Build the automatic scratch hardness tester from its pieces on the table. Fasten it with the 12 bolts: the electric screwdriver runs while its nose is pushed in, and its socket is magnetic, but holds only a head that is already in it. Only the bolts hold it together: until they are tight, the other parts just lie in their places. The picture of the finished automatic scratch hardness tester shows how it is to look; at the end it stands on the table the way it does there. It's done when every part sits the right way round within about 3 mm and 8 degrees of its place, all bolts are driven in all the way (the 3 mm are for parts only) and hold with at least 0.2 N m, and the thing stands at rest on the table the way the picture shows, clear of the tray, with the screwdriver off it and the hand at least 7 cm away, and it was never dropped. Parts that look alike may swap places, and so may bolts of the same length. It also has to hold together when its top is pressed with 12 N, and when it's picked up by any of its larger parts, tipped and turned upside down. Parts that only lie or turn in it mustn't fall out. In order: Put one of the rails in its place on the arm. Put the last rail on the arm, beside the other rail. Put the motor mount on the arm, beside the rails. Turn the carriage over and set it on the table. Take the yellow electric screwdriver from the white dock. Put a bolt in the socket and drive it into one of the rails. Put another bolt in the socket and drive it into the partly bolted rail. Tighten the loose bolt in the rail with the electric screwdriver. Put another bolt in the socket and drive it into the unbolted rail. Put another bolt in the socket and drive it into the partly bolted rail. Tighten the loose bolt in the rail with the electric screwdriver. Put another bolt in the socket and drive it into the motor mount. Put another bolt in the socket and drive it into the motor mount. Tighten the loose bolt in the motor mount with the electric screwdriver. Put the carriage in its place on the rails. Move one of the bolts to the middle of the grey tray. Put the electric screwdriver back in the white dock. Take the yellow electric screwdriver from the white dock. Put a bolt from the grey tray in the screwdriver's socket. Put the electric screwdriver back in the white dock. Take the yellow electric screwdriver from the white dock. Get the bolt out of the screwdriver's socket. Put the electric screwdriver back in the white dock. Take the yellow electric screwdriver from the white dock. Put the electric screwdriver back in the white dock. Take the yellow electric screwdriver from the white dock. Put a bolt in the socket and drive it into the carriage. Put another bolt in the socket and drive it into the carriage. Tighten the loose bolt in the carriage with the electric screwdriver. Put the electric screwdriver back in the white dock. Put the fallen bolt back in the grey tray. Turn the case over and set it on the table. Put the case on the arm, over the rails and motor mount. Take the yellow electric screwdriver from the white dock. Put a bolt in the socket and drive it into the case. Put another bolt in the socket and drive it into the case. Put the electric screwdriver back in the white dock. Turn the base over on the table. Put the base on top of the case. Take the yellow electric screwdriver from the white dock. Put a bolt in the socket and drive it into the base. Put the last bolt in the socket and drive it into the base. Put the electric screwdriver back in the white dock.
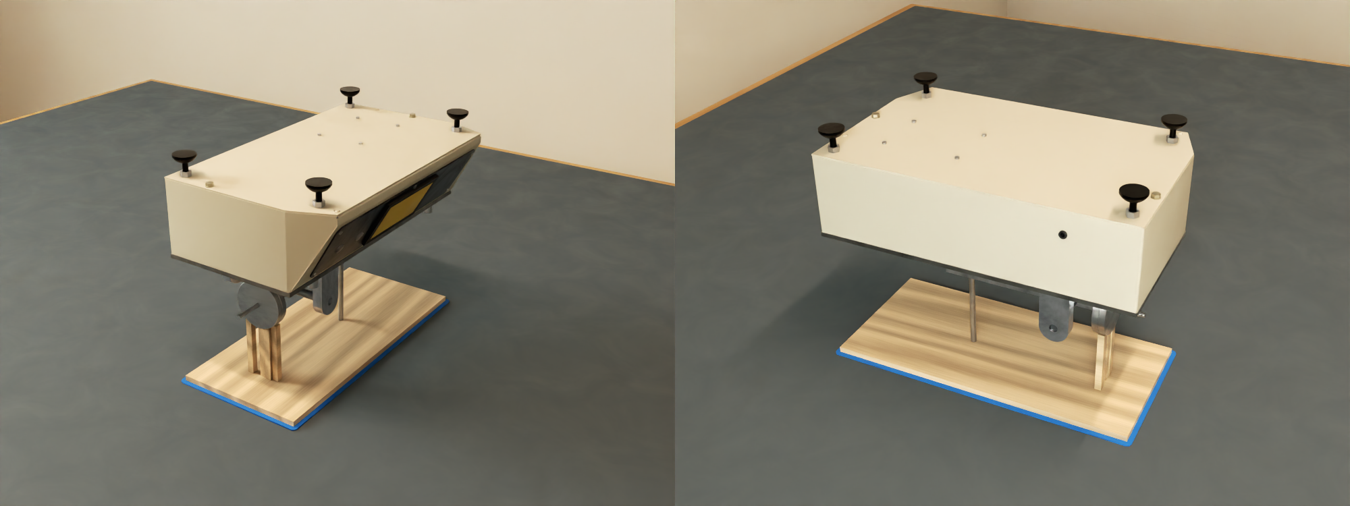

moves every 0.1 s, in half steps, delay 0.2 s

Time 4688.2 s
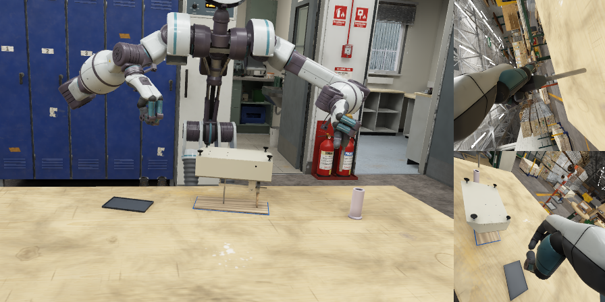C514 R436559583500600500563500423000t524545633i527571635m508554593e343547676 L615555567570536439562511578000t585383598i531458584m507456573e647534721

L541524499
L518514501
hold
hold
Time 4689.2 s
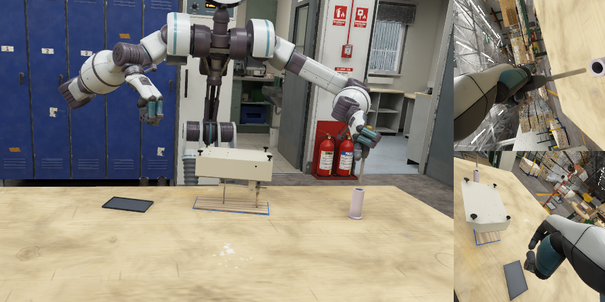C514 R436559583500600500563500423000t524545633i527571635m508554593e343547676 L630562566572535440560511579000t585383598i531458584m507456573e648533725

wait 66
L500500500
L500506500
L500516502
L502534502
L502550500500498500500
L502560500e486530500
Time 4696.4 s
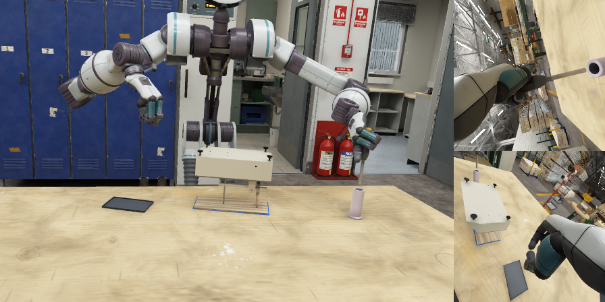C514 R436559583500600500563500423000t524545633i527571635m508554593e343547676 L630565567572536441560511579000t585383598i531458584m507456573e648534725

L502564500
L502562500
L498562502
L498550500
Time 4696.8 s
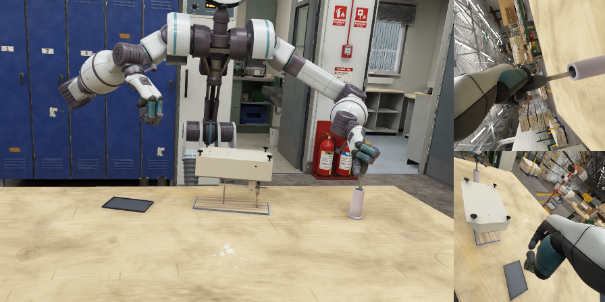C514 R436559583500600500563500423000t524545633i527571635m508554593e343547676 L631577567573535441559511580000t585383598i531458584m507456573e645540726

L498538500
L500524500
L498514502
L500506502
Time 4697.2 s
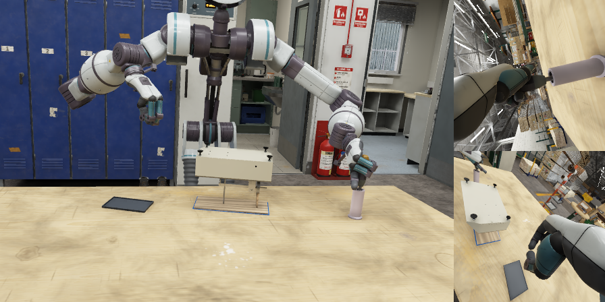C514 R436559583500600500563500423000t524545633i527571635m508554593e343547676 L631587566573535441559511580000t585383598i531458584m507456573e641547726

hold
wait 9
L500500500
L500504500
L500506500
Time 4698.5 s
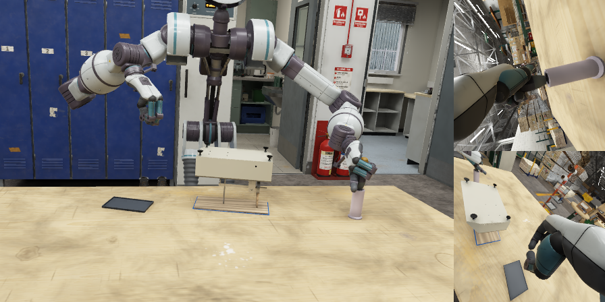C514 R436559583500600500563500423000t524545633i527571635m508554593e343547676 L631589567573535441559511580000t585383598i531458584m507456573e640549726

L500508502
L498508502
L498510502
L500510500
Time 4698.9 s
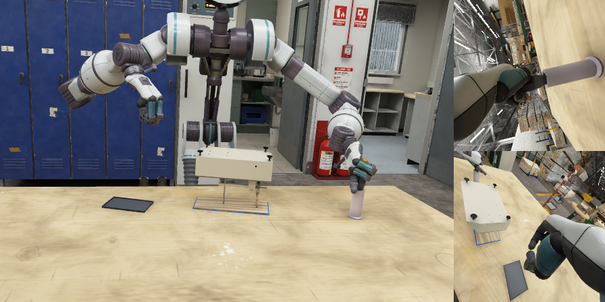C514 R436559583500600500563500423000t524545633i527571635m508554593e343547676 L631590567573535441559511580000t585383598i531458584m507456573e639550727

L500510500
hold
L502506500
L502504500
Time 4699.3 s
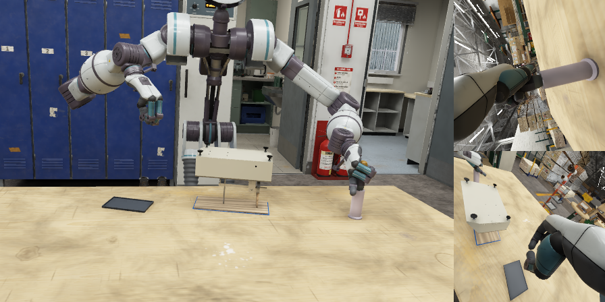C514 R436559583500600500563500423000t524545633i527571635m508554593e343547676 L630592567573535441559511580000t585383598i531458584m507456573e639551727

L500500500
L502500500
hold
hold
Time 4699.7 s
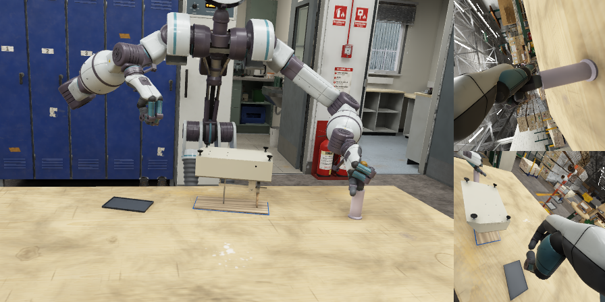C514 R436560583500600500563500423000t524545633i527571635m508554593e343547676 L630593567573536441559511580000t585383598i531458584m507456573e639551726

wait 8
Li501499498m500497498
Li500489519m500493523
Li501462540m500471552
Li502447541m500444559
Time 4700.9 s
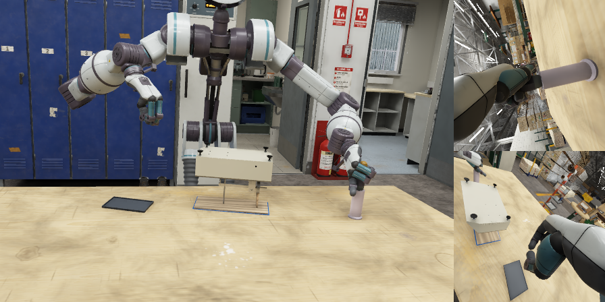C514 R436559583500600500563500423000t524545633i527571635m508554593e343547676 L630592567573536441559511580000t585383598i531458585m507456574e638551727

Li502450527m500448539
Li501475509m500468515
L502500498i501489502m500485503
Lt499499500i500497500
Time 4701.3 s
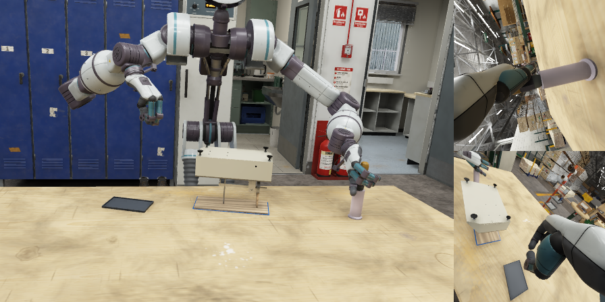C514 R436559583500600500563500423000t524545633i527571635m508554593e343547676 L631592567573536441559511580000t584383598i533405629m507404635e639551727

hold
hold
hold
hold
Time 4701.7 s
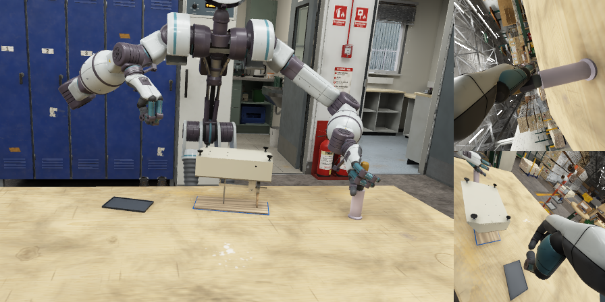C514 R436559583500600500563500423000t524545633i527571635m508554593e343547676 L631593567573536441559511580000t584382598i533399630m507395637e639551727

hold
hold
Lt498500501
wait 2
Lt499500500
hold
L500500498
hold
L498502498t501500500
L496502499
L494502499
L494500501
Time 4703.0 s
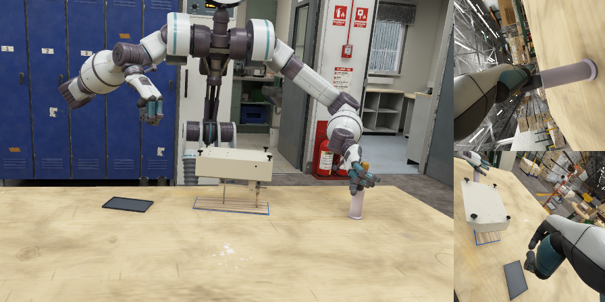C514 R436559583500600500563500423000t524545633i527571635m508554593e343547676 L630592567573536441559511580000t582382599i533399630m507395637e639551727

L494500501
L493500503
L488500502
L481498503
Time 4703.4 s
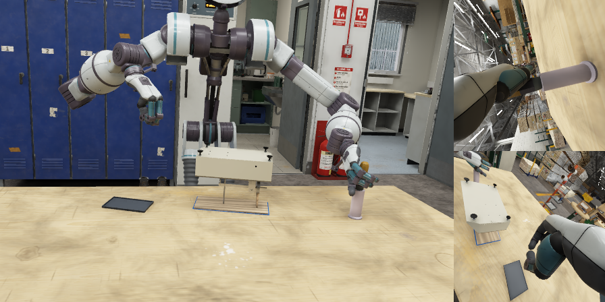C514 R436559583500600500563500423000t524545633i527571635m508554593e343547676 L629593567573536441559511580000t583382599i533399630m507395637e638551727

L471496503
L463492506
L452488508
L452484508
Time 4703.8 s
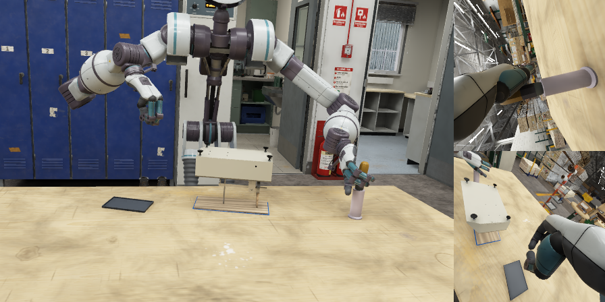C514 R436559583500600500563500423000t524545633i527571635m508554593e343547676 L625592567573536441559511580000t583382599i533399630m507395637e638552726

L463486506
L477490502
L490496500
hold
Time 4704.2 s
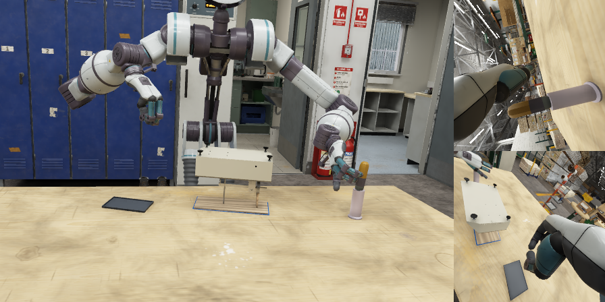C514 R436559583500600500563500423000t524545633i527571635m508554593e343547676 L616589569573536441559511580000t583382599i533399630m507395637e636554726

L500500500
hold
hold
hold
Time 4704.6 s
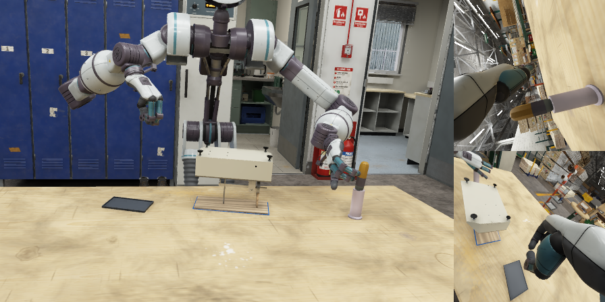C514 R436559583500600500563500423000t524545633i527571635m508554593e343547676 L615589569573536441559511580000t583382599i533399630m507395637e636554725

hold
hold
hold
hold
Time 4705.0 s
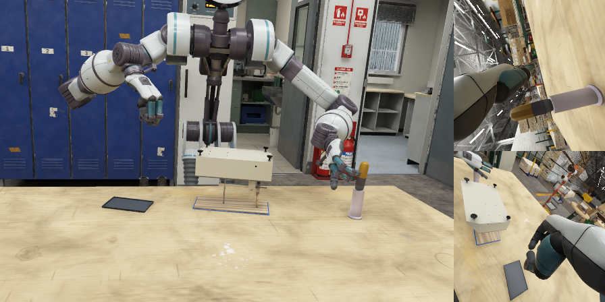C514 R436559583500600500563500423000t524545633i527571635m508554593e343547676 L615589569573536441559511580000t583382599i533399630m507395637e636554725

hold
hold
hold
hold
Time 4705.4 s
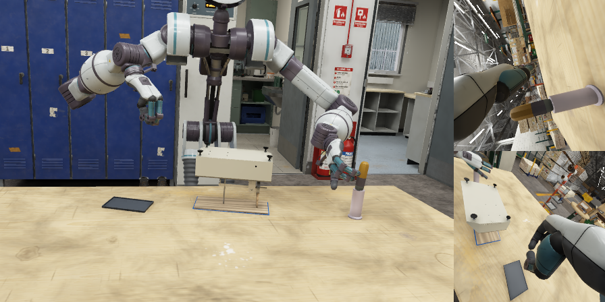C514 R436559583500600500563500423000t524545633i527571635m508554593e343547676 L615589569573536441559511580000t583382599i533399630m507395637e636554725

done
